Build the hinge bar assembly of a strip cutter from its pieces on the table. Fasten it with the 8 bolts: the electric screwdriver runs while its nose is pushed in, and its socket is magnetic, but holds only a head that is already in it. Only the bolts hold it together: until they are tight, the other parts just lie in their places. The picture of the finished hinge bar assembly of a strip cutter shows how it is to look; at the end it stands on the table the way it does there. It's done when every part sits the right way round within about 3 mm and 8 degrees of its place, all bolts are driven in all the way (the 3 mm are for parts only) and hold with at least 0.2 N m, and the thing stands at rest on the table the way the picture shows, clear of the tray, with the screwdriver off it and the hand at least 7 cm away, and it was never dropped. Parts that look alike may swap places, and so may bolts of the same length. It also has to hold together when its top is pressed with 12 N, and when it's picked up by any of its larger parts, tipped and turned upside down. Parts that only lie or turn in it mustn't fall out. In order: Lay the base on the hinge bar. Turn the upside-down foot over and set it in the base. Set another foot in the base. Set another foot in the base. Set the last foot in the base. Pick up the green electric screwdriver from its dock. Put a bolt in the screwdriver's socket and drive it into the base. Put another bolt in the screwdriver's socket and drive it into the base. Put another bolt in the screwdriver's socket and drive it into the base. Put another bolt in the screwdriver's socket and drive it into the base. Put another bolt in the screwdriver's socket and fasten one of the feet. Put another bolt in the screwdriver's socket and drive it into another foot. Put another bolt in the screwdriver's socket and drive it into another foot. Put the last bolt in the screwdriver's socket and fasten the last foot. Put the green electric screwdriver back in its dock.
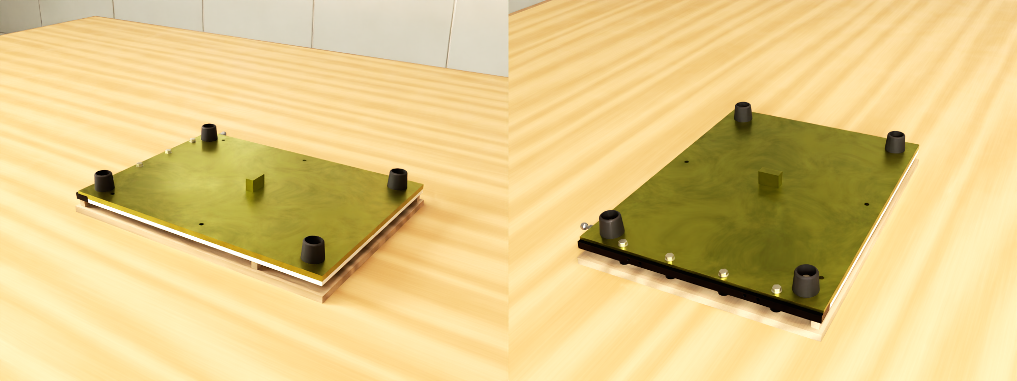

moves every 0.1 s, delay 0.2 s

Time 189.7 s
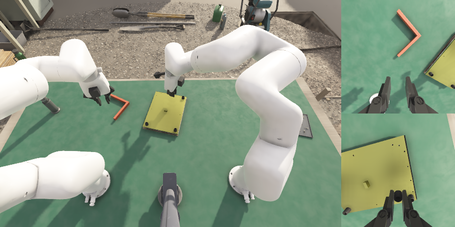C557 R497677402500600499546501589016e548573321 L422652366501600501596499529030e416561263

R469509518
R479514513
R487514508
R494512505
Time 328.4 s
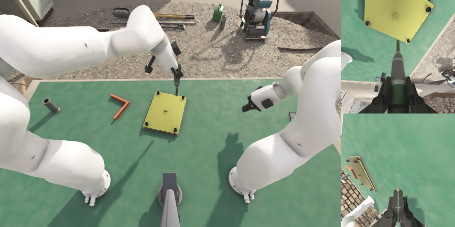C557 R592676373436577498574561473002e584560309 L507626386545589509480500598030e423558292

R464500510518476509500
R467500509519478510500
R465501507520478510500
R466500507521479510500
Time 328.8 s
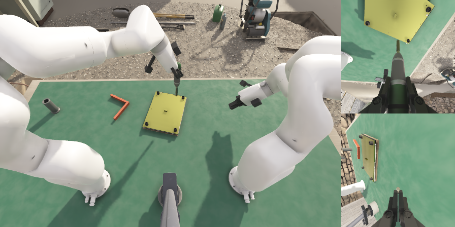C557 R576676378428569492567572519002e579562315 L507626386545589509480500598030e423558292

R466498509521479511500
R465498509521480511500
R465499510522481511500
R465499509523481512500
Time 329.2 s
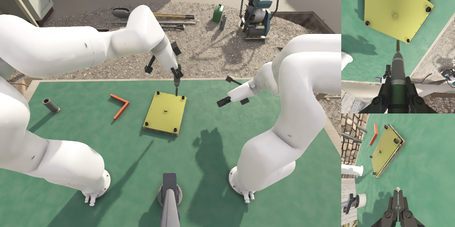C557 R561676381421560488543568559002e576564320 L507626386545589509480500598030e423558292

R465498507523481512500
R466497507523483512500
R468498507523484512500
R466500507523485513500
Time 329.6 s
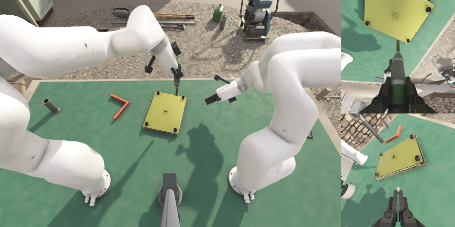C557 R545675385416551483511547587002e573567326 L507626386545589509480500598030e423558292

R464499507523486513500e489509512
R465499505519489511500
R467499502515492508500
R471501500510495505500
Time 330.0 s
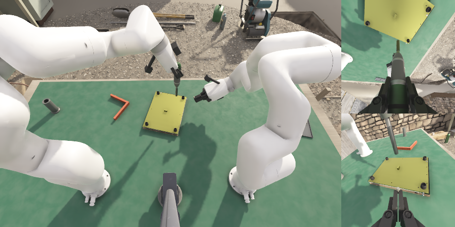C557 R530675388411541479484514598002e569571331 L507626386545589509480500598030e423558292

R473501497505497503500
R476501495502499501500
R479500495
R484499497
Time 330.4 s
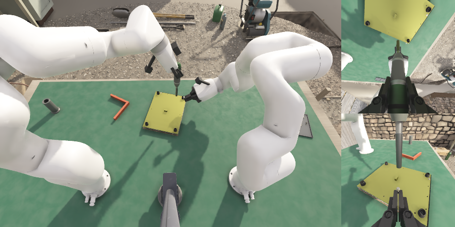C557 R517675387410537477476501597002e566572331 L507626386545589509480500598030e423558292

R488500497
hold
R498500499
hold
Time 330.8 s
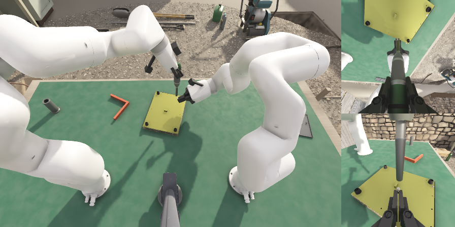C557 R511675386410537478477501597002e565571330 L507626386545589509480500598030e423558292

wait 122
R500498501
R499496501
R498493502
R498492501
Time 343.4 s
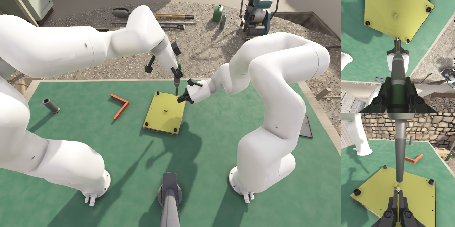C557 R511674386410537478477501597002e565571329 L507626386545589509480500598030e423558292

R499491501
R499492500
R499495500
R499497500
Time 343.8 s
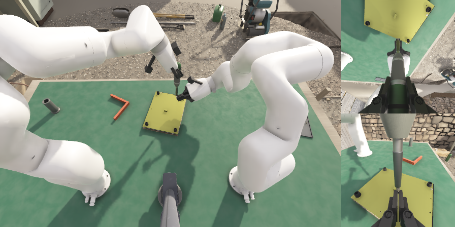C557 R510671387410537478477500597002e566569327 L507626386545589509480500598030e423558292

R500498500
R500498500500501500500
R500499500500502500500
R500499500500503500500
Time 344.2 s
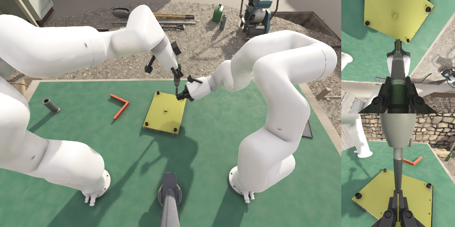C557 R510670387410538478477501597002e566569327 L507626386545589509480500598030e423558292

R500499500500506500500
R500499499500508500500
R500499499500508500500
R500500499500508500500
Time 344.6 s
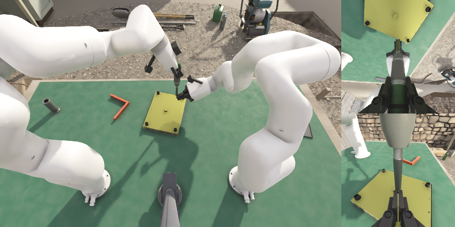C557 R510670386409538484483501599002e567567324 L507626386545589509480500598030e423558292

R500500499501509500500
R500499499500509500500
R500499499500508500500
R500500498500508501500
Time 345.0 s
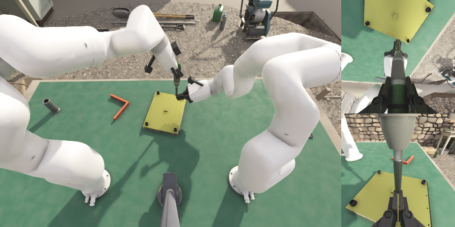C557 R510670386408538496496500600002e569564319 L507626386545589509480500598030e423558292

R500500499500507501500
R500500500500505500500
hold
R500500500500501500500
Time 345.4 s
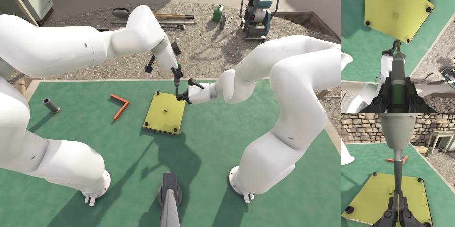C557 R510670385407537506507501600002e570563316 L507626386545589509480500598030e423558292

hold
hold
hold
hold
